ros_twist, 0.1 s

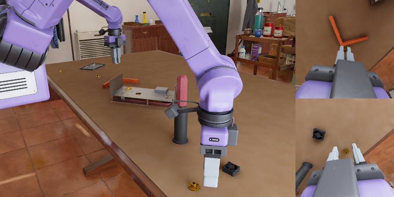R 369 -532 803, 0 0 -100, -68 -73 0, 46. L 542 314 876, -1 0 -100, -98 -17 0, 10. Base. Camera 10 -875 1155, 48 80 -35, 85 -52 -2

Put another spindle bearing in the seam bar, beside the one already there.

right_twist: {linear: {x: 0.000, y: 0.000, z: 0.000}, angular: {x: 0.00, y: 0.00, z: 0.00}}
right_gripper: {position: 0.046}
left_twist: {linear: {x: 0.019, y: -0.216, z: 0.002}, angular: {x: 0.00, y: -0.02, z: -0.85}}
left_gripper: {position: 0.000}
cmd_vel: {linear: {x: 0.000, y: 0.000}, angular: {z: 0.00}}
